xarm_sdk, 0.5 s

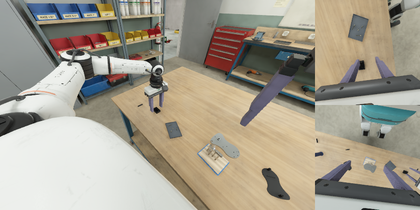R 366 -66 406, 1 0 -100, 1 100 0, 128. L 488 374 108, -1 0 -100, -98 19 1, 62. Base. Head 41 44. Camera 132 54 584, 55 48 -69, 66 -75 0
right.set_servo_cartesian([366.3, -66.4, 405.6, 179.9, 0.3, 179.3])
right.set_gripper_position(850)
left.set_servo_cartesian([488.4, 373.6, 108.3, 179.6, -0.2, -101.1])
left.set_gripper_position(409)
base.move(0.0, 0.0, 0.0)
head.move(41.1, 43.5)

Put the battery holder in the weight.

right.set_servo_cartesian([366.3, -66.3, 405.7, 179.9, 0.3, 179.3])
left.set_servo_cartesian([539.2, 428.6, 48.9, 180.2, 0.0, -101.0])
